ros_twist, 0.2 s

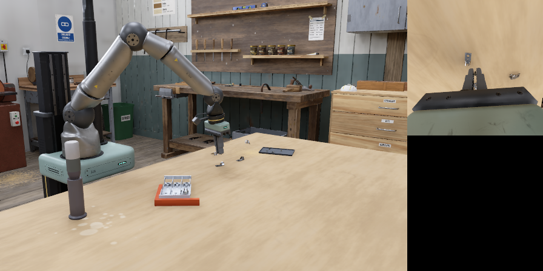R 458 355 57, 5 13 -99, -95 32 0, 6. Base. Camera 1280 -787 430, -61 77 -22, 78 62 0

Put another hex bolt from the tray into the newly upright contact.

twist: {linear: {x: 0.027, y: -0.104, z: -0.026}, angular: {x: 0.34, y: -0.13, z: -0.68}}
gripper: {position: 0.004}
cmd_vel: {linear: {x: 0.000, y: 0.000}, angular: {z: 0.00}}
